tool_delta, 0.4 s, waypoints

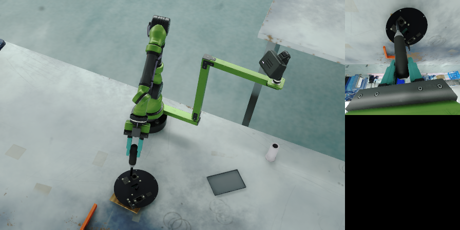R -30 1415 1037, -9 82 -57, 99 5 -9, 31. Camera 2383, 6 75 66, 100 -9 0

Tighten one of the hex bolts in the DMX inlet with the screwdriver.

R502541503521501485470
